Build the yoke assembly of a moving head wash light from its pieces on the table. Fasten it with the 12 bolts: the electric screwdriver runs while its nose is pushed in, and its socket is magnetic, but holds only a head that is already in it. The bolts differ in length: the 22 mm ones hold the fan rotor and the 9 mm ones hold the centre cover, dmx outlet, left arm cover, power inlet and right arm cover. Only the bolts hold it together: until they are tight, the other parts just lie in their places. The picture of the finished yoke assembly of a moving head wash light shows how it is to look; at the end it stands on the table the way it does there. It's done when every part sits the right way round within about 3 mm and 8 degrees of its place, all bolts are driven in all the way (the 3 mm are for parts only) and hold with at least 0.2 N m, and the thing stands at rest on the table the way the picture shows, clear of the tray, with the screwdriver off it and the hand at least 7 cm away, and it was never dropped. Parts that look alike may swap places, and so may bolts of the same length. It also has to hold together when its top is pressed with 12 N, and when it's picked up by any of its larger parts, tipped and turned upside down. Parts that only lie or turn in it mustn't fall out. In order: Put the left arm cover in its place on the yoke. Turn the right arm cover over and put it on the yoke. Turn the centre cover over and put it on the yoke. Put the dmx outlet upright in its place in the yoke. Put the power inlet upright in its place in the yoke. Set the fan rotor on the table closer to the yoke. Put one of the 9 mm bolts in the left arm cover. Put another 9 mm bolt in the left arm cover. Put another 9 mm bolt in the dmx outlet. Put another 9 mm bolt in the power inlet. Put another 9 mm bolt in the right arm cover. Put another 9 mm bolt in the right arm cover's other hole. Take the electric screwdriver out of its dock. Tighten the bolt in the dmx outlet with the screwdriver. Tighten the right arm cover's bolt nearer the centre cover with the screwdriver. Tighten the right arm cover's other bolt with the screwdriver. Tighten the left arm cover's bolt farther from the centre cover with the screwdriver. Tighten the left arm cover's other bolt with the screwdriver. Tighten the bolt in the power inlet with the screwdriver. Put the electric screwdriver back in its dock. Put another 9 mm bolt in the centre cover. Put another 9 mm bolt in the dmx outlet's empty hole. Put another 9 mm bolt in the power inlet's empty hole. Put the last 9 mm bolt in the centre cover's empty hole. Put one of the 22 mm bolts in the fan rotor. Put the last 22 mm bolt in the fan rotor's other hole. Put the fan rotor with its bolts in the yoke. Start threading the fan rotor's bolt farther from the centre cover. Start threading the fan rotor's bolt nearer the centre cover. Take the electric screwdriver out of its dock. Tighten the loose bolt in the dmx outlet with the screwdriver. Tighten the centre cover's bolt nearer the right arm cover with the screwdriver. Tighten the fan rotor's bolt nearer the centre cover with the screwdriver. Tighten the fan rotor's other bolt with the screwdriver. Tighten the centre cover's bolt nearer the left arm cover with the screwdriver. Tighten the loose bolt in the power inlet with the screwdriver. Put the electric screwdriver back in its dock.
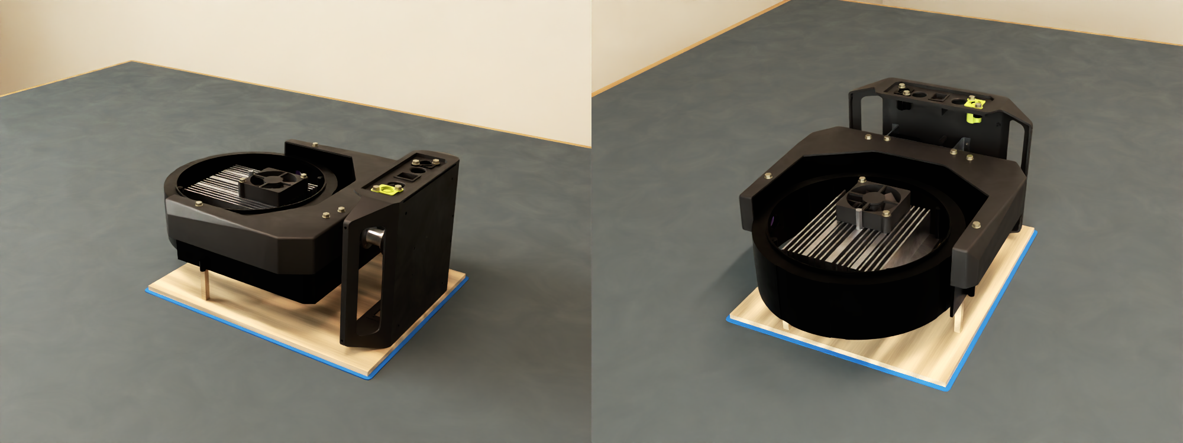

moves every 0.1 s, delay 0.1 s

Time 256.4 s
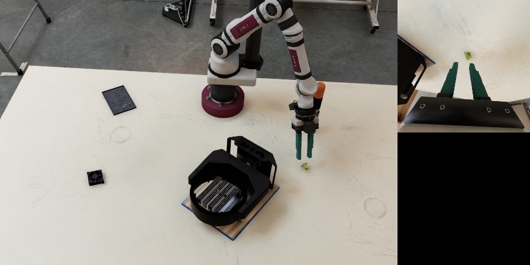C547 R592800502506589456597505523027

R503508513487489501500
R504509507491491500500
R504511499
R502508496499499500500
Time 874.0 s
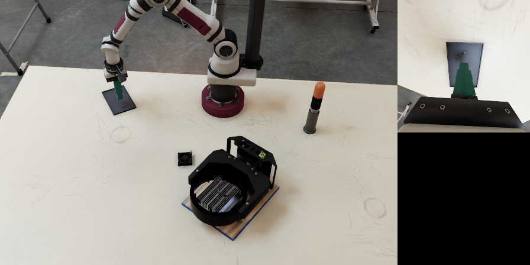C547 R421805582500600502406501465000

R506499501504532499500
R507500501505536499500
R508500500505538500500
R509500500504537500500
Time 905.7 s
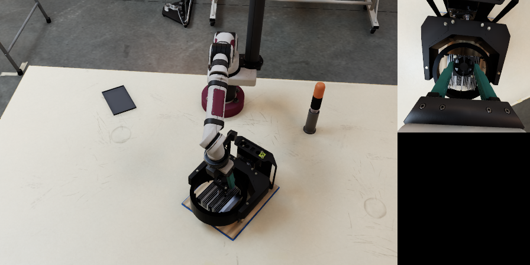C547 R521782461516597520576501435049

R500505500
R500505500
R499505499
R499504499
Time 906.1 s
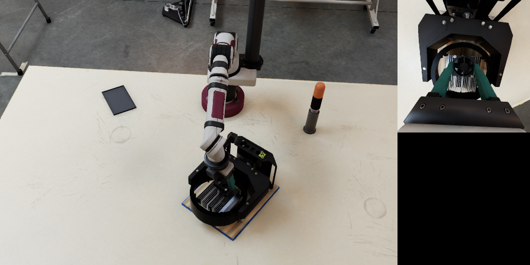C547 R521785461516597520576501435049

R499503499
R500504500
R500504500
R500503500
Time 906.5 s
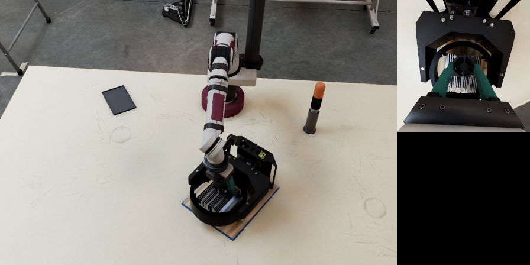C547 R521786461516597520576501435049

R500503499
R500503500
R500502500
R500501500
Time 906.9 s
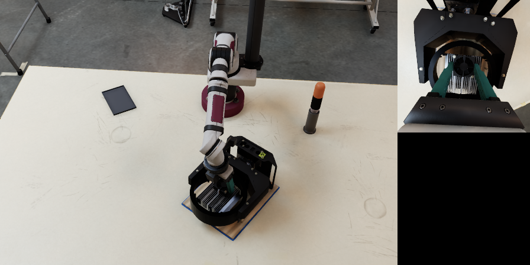C547 R521788461516597520576501435049

hold
hold
hold
hold
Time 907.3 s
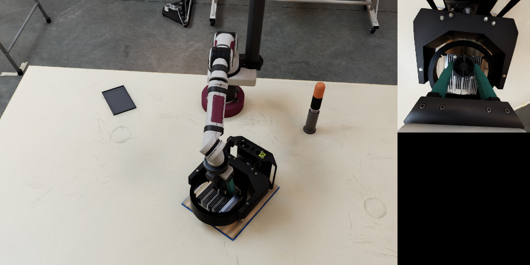C547 R521788461516597520576501435049

hold
R500500500500500500514
hold
R500500500500500500506
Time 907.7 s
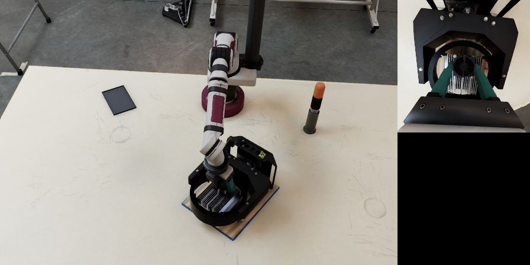C547 R521788461516597520576501435049

hold
hold
hold
hold
hold
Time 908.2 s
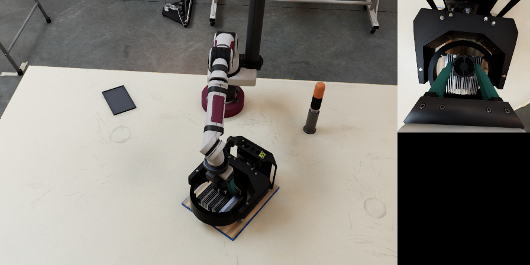C547 R521788461516597520576501435055

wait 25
R499496499
R498489498
R498483497499498500500
R497481496499494499500
R498484495497484498500
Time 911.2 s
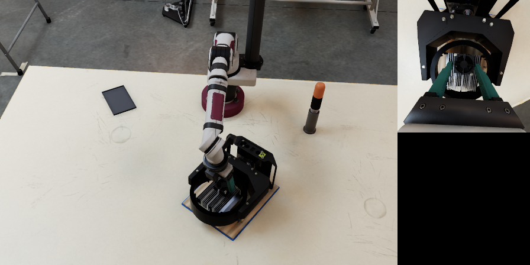C547 R520784460516597519577500436055

R499491496494470497500
R501496497492460496461
R501498497491456496500
R500499497491456496500
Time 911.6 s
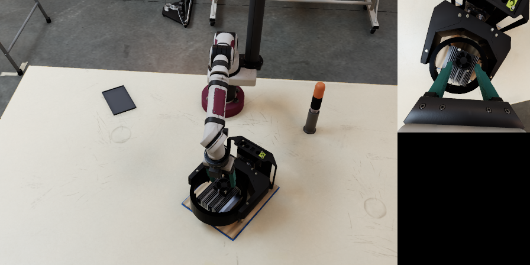C547 R520780459513598517595493470055

R500500498492456496500
R501499497493455496500
R501499497493455497500
R501499497493455498500
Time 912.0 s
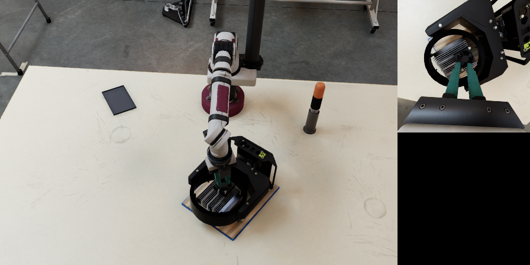C547 R520779459509599513592486536016

R501499498494455498500
R501499498495455498500
R501500498495455498500
R501500498495455498500
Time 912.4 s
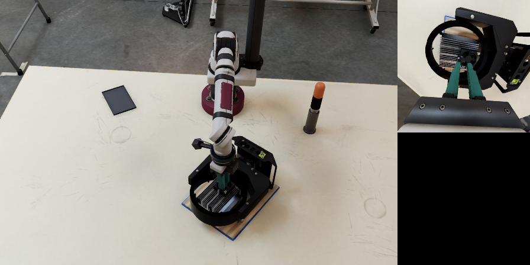C547 R520779458506599509550489586016

R501499497495455499500
R501499497495455499500
R502499498495455500500
R503500498496456500500
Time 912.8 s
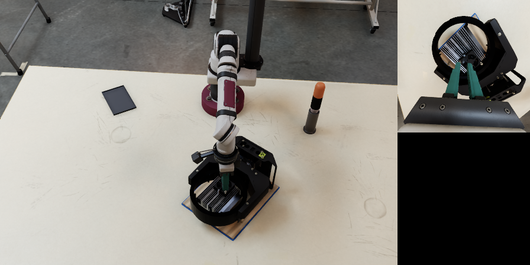C547 R520779457503600505485495599016

R503501498496457500500
R503502498497463500500
R502502498498473501500
R501502499499484501500
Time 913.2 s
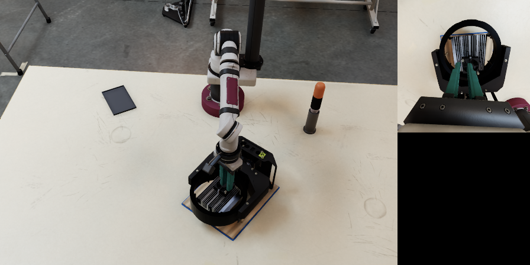C547 R520779456501600501431500572016

hold
hold
R500500500500500500500
hold
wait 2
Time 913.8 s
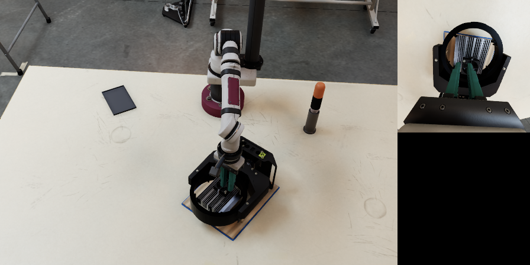C547 R520780456500600500421500561016

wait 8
R500501499
R498504498
R497507497
R498508497
R499507498
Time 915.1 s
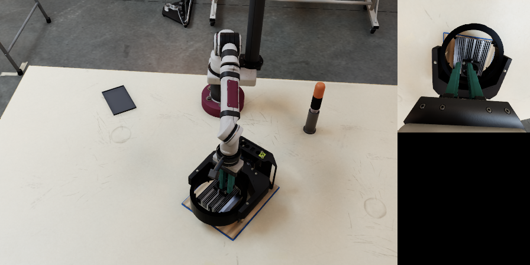C547 R520781455500600501421500561016

R499505499
R500503500
hold
hold
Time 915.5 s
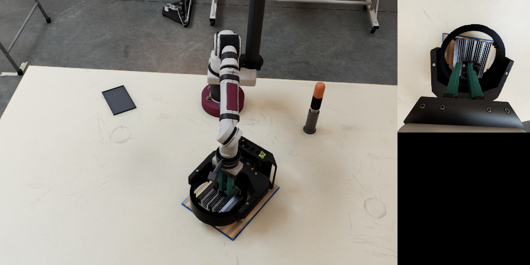C547 R519784455500600500421500561016

R500501500500500500484
hold
hold
hold
hold
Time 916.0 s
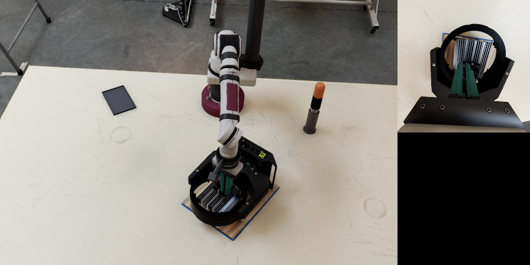C547 R519784455500600500421500561004

hold
hold
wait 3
R500500500500498500500
R500500500500494500500
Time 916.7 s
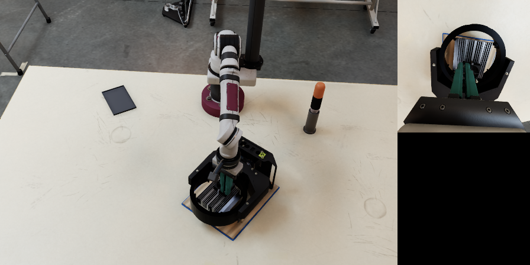C547 R519784455500600500421500561004

R500501500500491500500
R500501500500494500500
hold
hold
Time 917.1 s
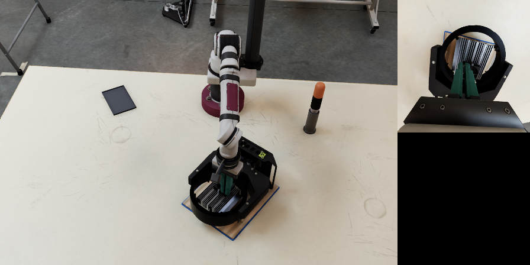C547 R519784455500600500416500554004

hold
R500502500
R501502500
R501502501
R500502501
hold
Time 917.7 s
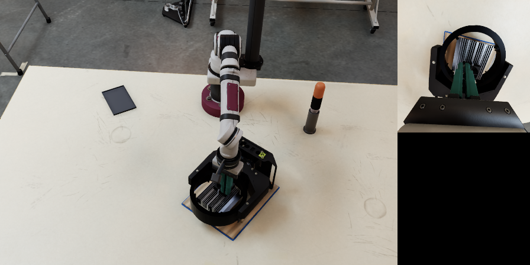C547 R520784455500600500416500554004

R499502501
hold
R500503500
R501503500500503500500
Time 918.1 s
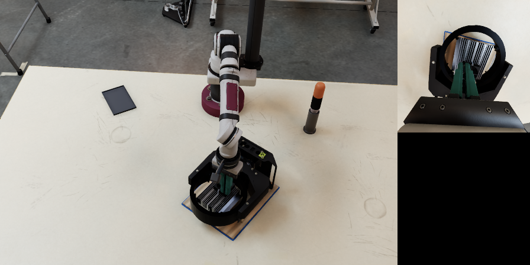C547 R519784455501600500416501554004

R501503500500512500500
R500503500500530500500
R500503500500545499500
R500503500500553499500
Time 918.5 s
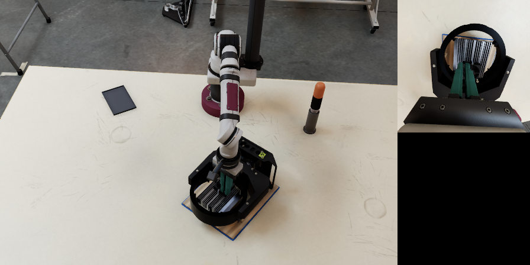C547 R520784455500600500429500570004

R500503500500554500500
R501503500501554500500
R501503500500554500500
R501503500500555499500
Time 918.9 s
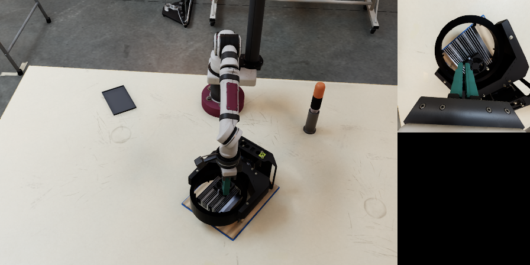C547 R520784455500600500498500600004

R501503500500554499500
R501503500500554499500
R501503500500554499500
R501503499500555499500
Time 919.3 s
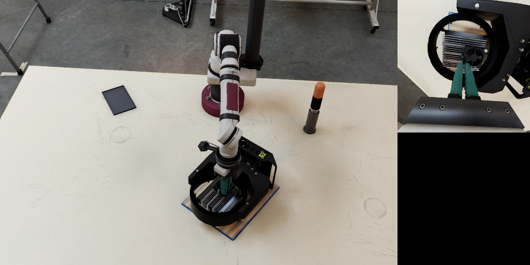C547 R521784455499600499570501572004

R501503499500555499500
R500503499500554499500
R500503499499554499500
R500503499499554500500
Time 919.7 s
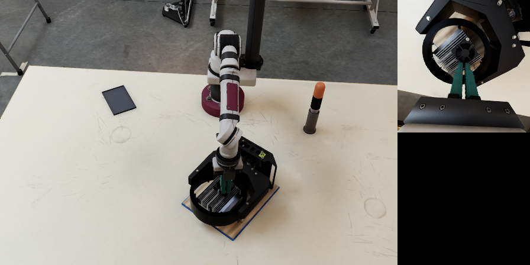C547 R522784454499600500600501500004

R500503499500554500500
R500503499500554500500
R500503499499555500500
R500503499499554500500
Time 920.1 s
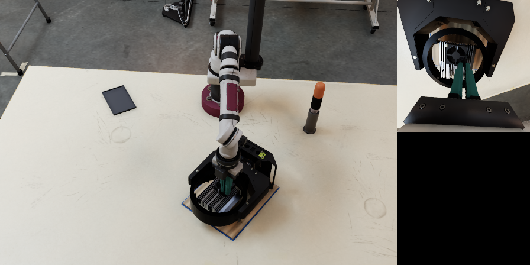C547 R522784453499600501571501429004

R499503499500554500500
R499502499500554500500
R499502500500554500500
R499503500499554500500
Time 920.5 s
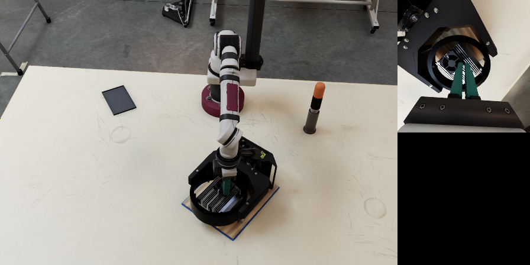C547 R521784453499600501500501400004

R499503500500555500500
R499503500500554500500
R499503500500554500500
R500503500500555500500
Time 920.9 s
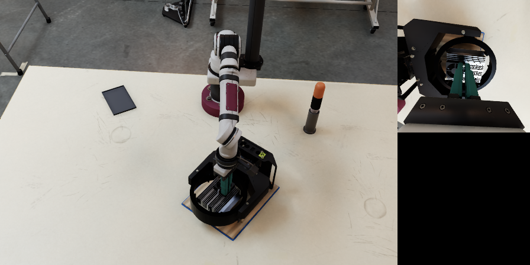C547 R520784453501600501429501430004

R500503500501555500500
R500503501501554500500
R500503501500548500500
R500503501500529500500
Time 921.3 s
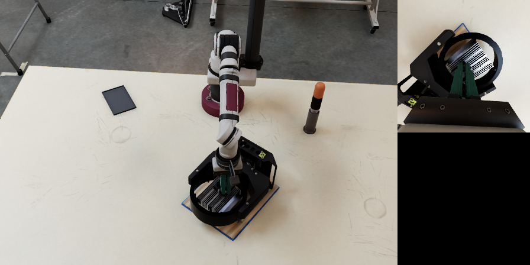C547 R519784454501600500400501501004

hold
hold
hold
R500502500
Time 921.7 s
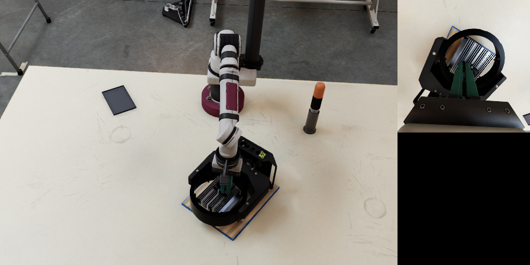C547 R519784454501600500403501526004

R500501500
R500499500
hold
R500498500
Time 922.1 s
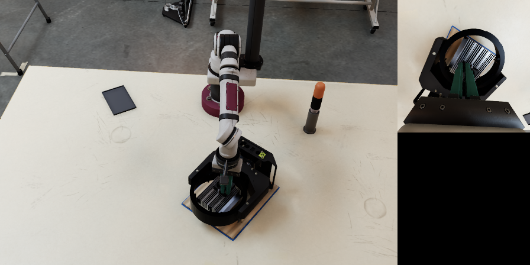C547 R519784454501600500403501526004

hold
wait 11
R500498500500500500514
R500498500500500500505
hold
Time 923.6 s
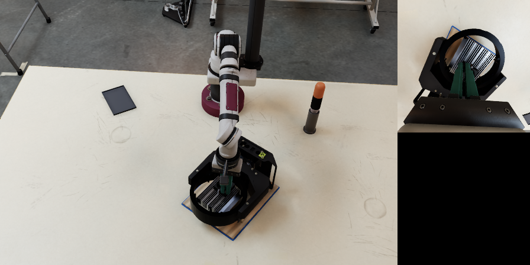C547 R519784454501600500403501526004

hold
hold
hold
R500498500
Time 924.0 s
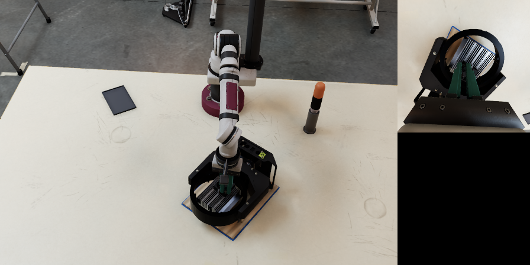C547 R519783454501600500403501526009

R500492500
R500488501500494500500
R500490503501480500500
R500493504501468500500
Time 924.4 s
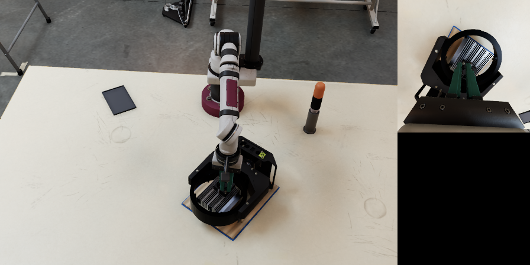C547 R519781454501600500403501523009

R500496504501460500500
R500499504500457500500
R500500505500456500500
R500499505500456500507
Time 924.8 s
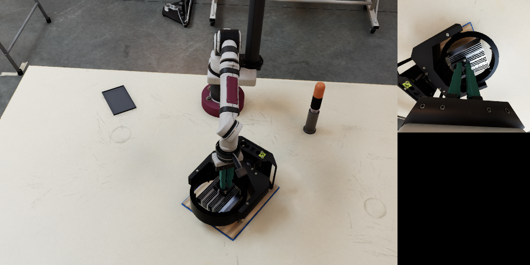C547 R519779455500600501408501461009

R500500504501455500500
R500500504501456500500
R500500504500456499500
R500500504500456499500
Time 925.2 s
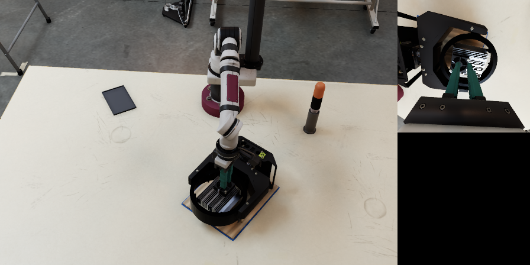C547 R520779457499600502450501413016

R500500504500456500500
R500500504500455500500
R500500504500455500500
R500500504501456500500
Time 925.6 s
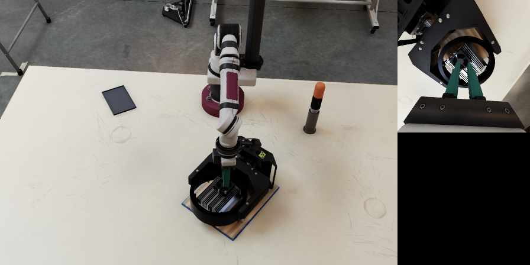C547 R521779458499600501506501400016

R500500504501456500500
R500500504500456500500
R500499504500456500500
R500499504500456500500
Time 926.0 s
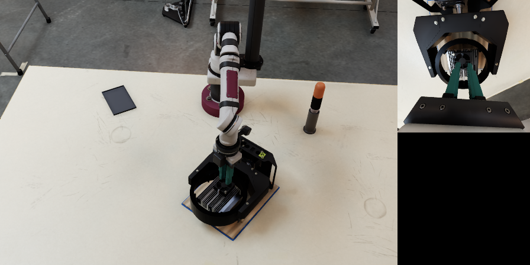C547 R521779460499600501571501430016

R500500503500455500500
R500500504500456500500
R500500504501456500500
R500500504500456500500
